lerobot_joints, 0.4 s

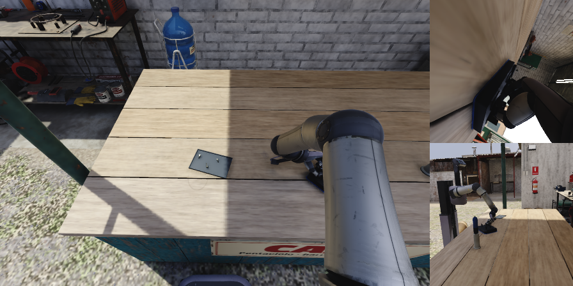R joints 110 14 5 80 -83 -75 80, 463 -383 31, -65 -53 -54, 63 -78 0, 0, tips 14 34 90, 16 45 91, 5 37 55, -9 36 48. Torso joints 696. Base. Head 0 50. Camera 128 -2 605, 64 0 -77, 0 -100 0
{"j1.pos": 109.6, "j2.pos": 13.8, "j3.pos": 5.1, "j4.pos": 79.6, "j5.pos": -83.5, "j6.pos": -75.0, "j7.pos": 80.0, "grip.pos": 0, "thumb_x.pos": 14.2, "thumb_y.pos": 33.9, "thumb_z.pos": 90.2, "index_x.pos": 15.7, "index_y.pos": 45.4, "index_z.pos": 91.1, "middle_x.pos": 5.4, "middle_y.pos": 37.4, "middle_z.pos": 54.6, "ring_x.pos": -8.7, "ring_y.pos": 35.5, "ring_z.pos": 48.1, "t1.pos": 696.4, "forward.pos": 0.0, "left.pos": 0.0, "turn_left.pos": 0.0, "pan.pos": 0.0, "tilt.pos": 49.9}

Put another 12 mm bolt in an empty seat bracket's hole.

{"j1.pos": 108.7, "j2.pos": 14.8, "j3.pos": 6.4, "j4.pos": 79.1, "j5.pos": -84.8, "j6.pos": -75.8, "j7.pos": 80.4, "grip.pos": 0, "thumb_x.pos": 14.5, "thumb_y.pos": 37.6, "thumb_z.pos": 88.3, "index_x.pos": 15.8, "index_y.pos": 42.4, "index_z.pos": 89.7, "middle_x.pos": 5.3, "middle_y.pos": 37.4, "middle_z.pos": 54.5, "ring_x.pos": -8.7, "ring_y.pos": 35.5, "ring_z.pos": 48.0, "t1.pos": 698.6, "forward.pos": 0.0, "left.pos": 0.2, "turn_left.pos": 0.0, "pan.pos": 0.0, "tilt.pos": 49.9}
